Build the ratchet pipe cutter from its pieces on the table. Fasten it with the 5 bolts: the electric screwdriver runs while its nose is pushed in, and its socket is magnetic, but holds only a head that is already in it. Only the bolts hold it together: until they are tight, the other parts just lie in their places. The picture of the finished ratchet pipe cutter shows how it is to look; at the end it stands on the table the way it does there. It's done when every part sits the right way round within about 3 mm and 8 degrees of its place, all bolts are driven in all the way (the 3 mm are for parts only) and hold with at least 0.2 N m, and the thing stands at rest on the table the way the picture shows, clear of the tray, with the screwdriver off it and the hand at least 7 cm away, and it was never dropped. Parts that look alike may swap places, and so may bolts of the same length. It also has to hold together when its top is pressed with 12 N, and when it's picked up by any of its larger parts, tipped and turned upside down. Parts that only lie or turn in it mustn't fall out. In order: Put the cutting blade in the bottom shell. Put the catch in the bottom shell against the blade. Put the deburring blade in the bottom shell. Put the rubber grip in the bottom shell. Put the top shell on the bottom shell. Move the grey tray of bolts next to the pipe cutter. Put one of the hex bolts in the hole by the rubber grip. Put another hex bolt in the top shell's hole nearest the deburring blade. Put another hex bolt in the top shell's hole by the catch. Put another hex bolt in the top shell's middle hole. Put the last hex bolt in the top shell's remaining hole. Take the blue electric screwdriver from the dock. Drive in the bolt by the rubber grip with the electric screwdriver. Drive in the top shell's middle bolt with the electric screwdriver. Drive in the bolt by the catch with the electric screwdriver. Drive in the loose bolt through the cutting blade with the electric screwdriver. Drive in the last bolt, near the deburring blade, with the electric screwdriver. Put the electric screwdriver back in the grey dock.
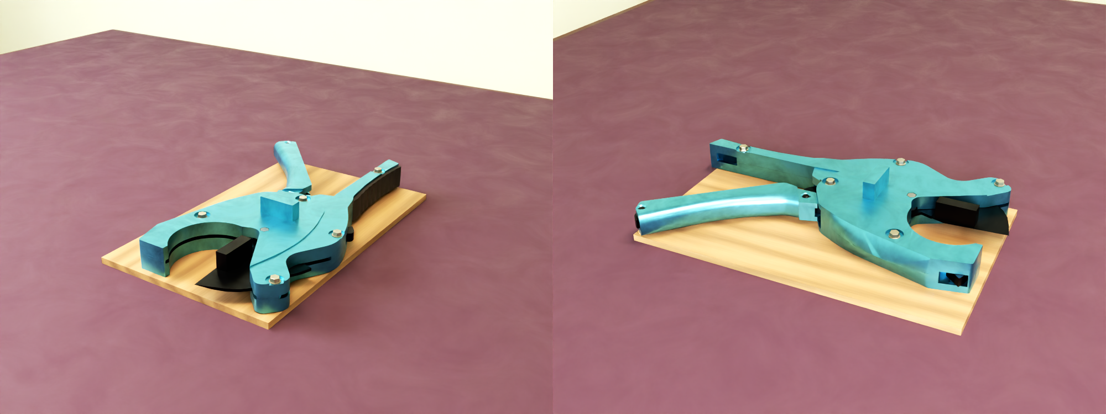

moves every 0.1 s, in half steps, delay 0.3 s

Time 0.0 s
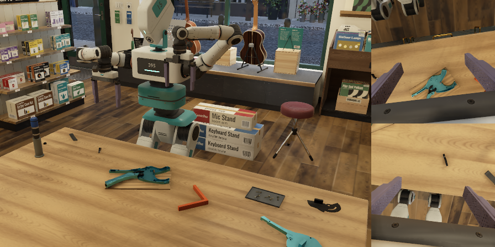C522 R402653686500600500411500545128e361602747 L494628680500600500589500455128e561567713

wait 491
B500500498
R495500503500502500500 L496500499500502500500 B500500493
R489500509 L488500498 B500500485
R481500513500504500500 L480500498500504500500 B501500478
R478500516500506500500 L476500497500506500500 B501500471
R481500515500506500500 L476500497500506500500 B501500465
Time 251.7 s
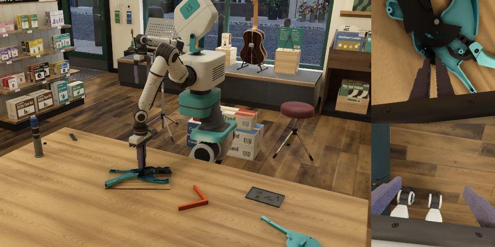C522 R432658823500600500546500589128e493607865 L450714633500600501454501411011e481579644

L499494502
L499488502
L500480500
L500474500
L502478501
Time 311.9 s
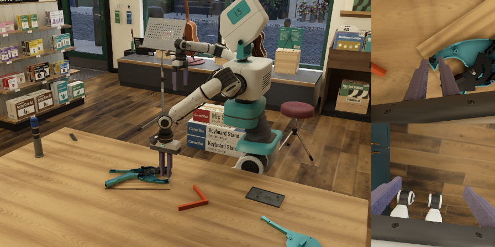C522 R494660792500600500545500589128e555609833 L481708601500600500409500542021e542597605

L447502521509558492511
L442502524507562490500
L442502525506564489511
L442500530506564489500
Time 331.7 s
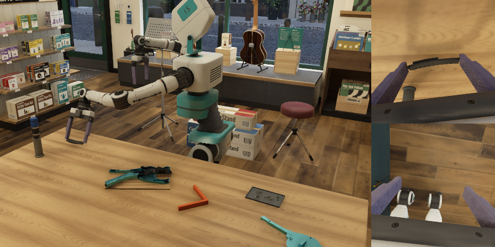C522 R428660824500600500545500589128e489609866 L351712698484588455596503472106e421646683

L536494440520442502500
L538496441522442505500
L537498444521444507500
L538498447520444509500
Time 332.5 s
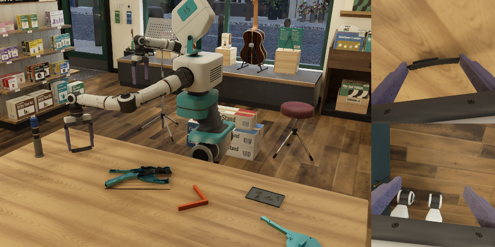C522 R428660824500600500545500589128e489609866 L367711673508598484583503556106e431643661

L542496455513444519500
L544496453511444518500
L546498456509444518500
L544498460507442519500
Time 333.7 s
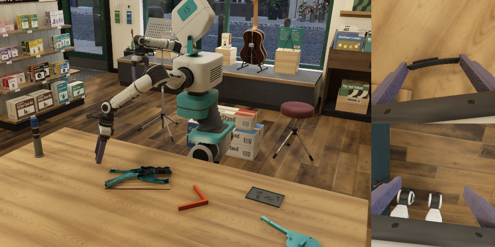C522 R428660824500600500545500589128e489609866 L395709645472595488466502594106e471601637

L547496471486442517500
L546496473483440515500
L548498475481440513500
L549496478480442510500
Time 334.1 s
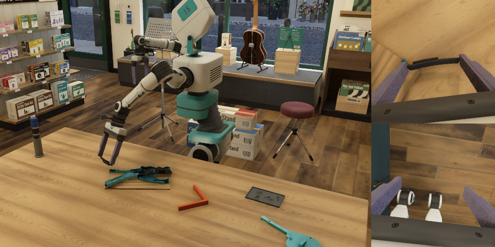C522 R428660825500600500545500589128e489609866 L406709639469589467430502571106e476597637

L551496478481442508500
L550498480479442506500
L545502483480448502500
L538504487485460501500
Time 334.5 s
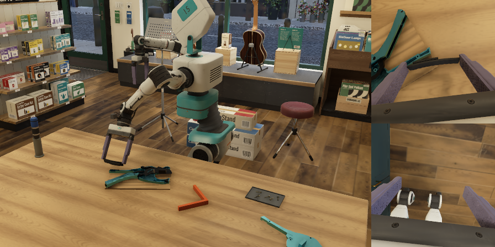C522 R428660824500600500545500589128e489609866 L417708634481581444406502535106e474602636

L528506492489472501500
L516508495494484500500
L508510496496492499500
L503508499
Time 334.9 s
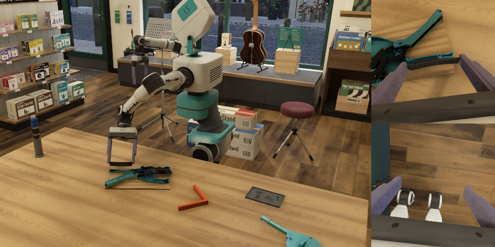C522 R428660824500600500545500589128e489609866 L426708630501572431400501500106e466611636

hold
hold
hold
hold
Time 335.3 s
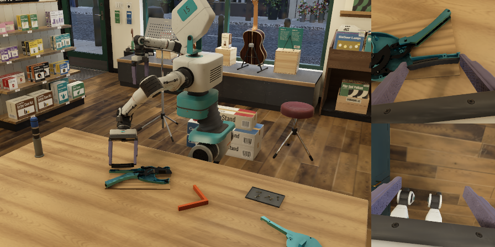C522 R428660824500600500545500589128e489609866 L427710630505571429400502495106e464614636

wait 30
L499502496497502501500
L499502491493504502500
L497506489491506501500
L497506491492506499500
L497504495
L499502497
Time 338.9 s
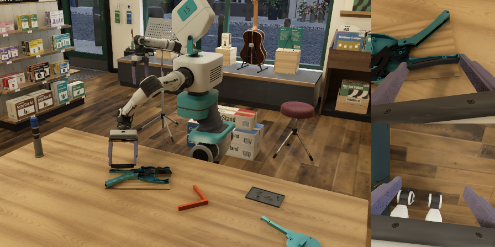C522 R428660824500600500545500589128e489609866 L427710629503569428400501496106e463614636

L498502499
hold
hold
hold
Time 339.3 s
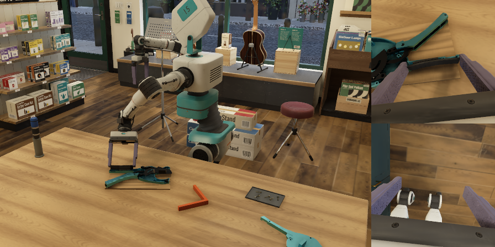C522 R428660824500600500545500589128e489609866 L426711627502566425400501499106e462616636

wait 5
L501500498
L502498494
L500498494
hold
hold
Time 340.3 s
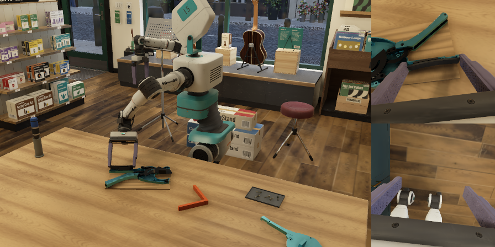C522 R428660824500600500545500589128e489609866 L426711627502566425400501499106e462616636

L501500498
hold
hold
hold
L499500497
L499500496
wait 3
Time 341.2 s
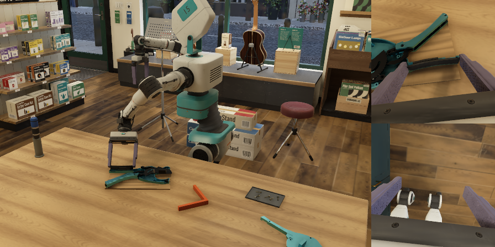C522 R428660825500600500545500589128e489609866 L426711627501567425400501499106e463615636

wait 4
L499500496
L500500494
hold
hold
hold
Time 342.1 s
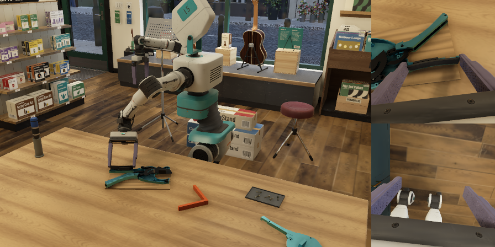C522 R428660825500600500545500589128e489609866 L426711627501567426400501499106e463615636

hold
hold
hold
hold
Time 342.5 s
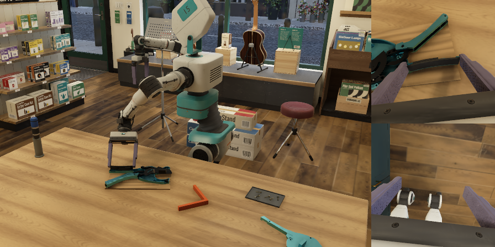C522 R428660825500600500545500589128e489609866 L426711626501567425400501499106e463615636

R500504500 L499504496
R500508500 L499510496e500514500
R500510500 L499512497
hold
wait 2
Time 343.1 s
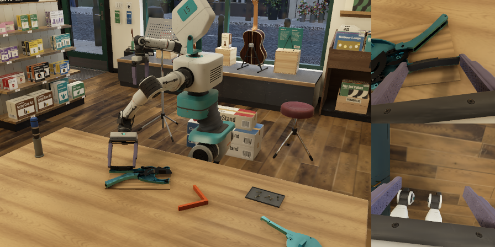C522 R429661825500600500545500589128e489610866 L426712626501566425400500499106e463616636

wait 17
R499496497 L499504497
R499490497 L499496497
R498486499e500486500 L501490498
R500490500 L500488500
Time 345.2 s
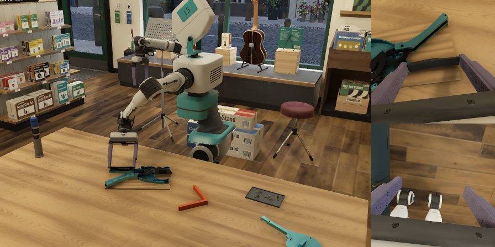C522 R429662825500600500545500589128e489610866 L426712626501566425400501499106e463616636

L499496502
hold
R500500500
hold
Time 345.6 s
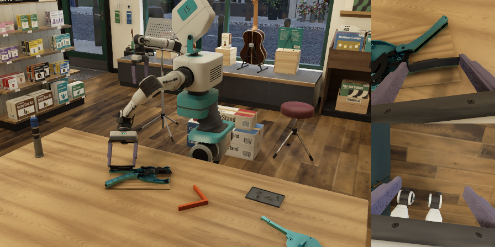C522 R428659824500600500545500589128e489608866 L426710626502566425400501498106e463614636

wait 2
L502500501498500499500
L501500504494500500500
L501500509487500500500
L501496511477500499500
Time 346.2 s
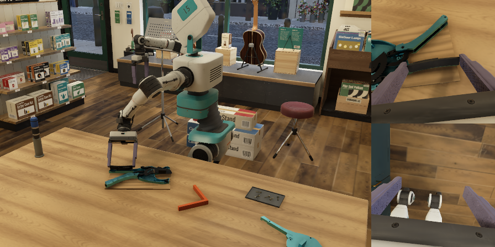C522 R428659824500600500545500589128e489608866 L426710626502566425400501499106e463615636

L501494515473500498500
L501494515478500497500
L501496509485500500500
L501498504
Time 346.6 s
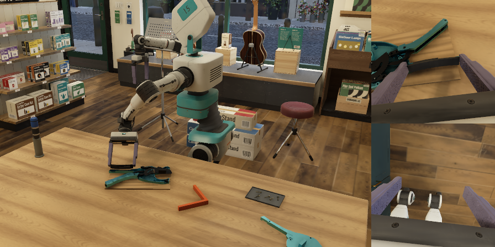C522 R428659824500600500545500589128e489608866 L426710628502557418400501499106e459620637

L499500502498500499500
L500500500
hold
hold
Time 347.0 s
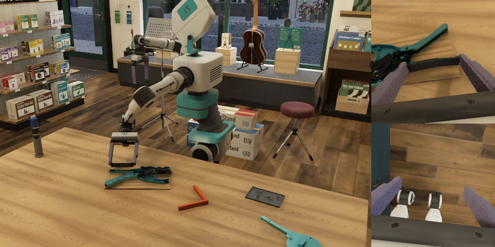C522 R428659824500600500545500589128e489608866 L427709630502549413400502498106e455627639

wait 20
L499502497
L499504491
L500506487498500499500
L500508487
L499508491497500501500
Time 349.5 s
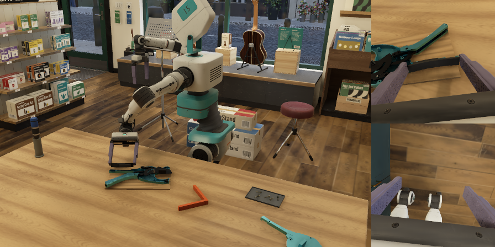C522 R428659824500600500545500589128e489608866 L427709630502549413400502498106e455628639

L497504495
L499502497
hold
hold
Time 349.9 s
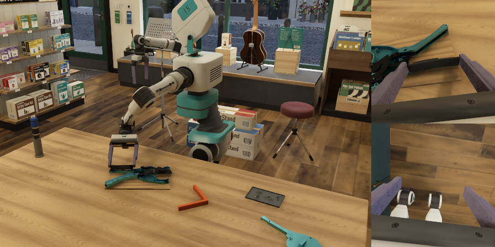C522 R428659824500600500545500589128e489608866 L426711627502548412400502498106e454628639

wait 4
L501500498
L499500496
hold
hold
hold
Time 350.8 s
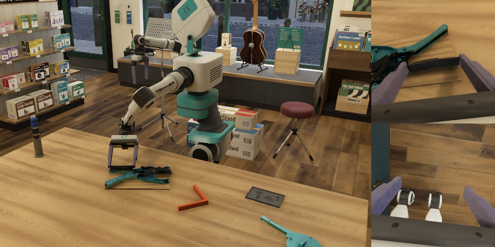C522 R428660824500600500545500589128e489608866 L426711627502547412400501498106e454628639

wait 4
L499498497
L499498496
hold
hold
hold
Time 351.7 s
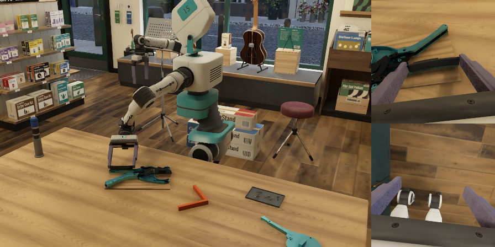C522 R428660824500600500545500589128e489608866 L426711626502548412400502499106e455628639

hold
hold
hold
hold
hold
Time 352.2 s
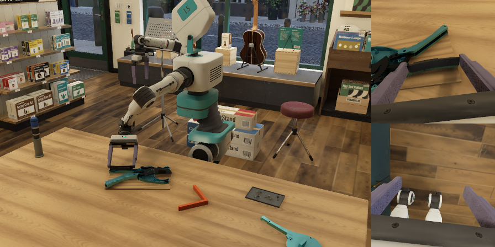C522 R428660824500600500545500589128e489608866 L426711626502547412400501498106e455627639

L500502500
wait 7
R500504500 L500504500
R500510500 L500510500
R500510500 L500510500
hold
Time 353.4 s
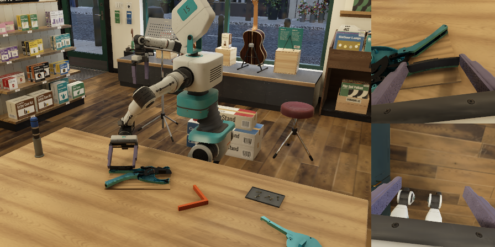C522 R428660824500600500545500589128e489608866 L426711626502547412400501498106e455628639

hold
hold
hold
hold
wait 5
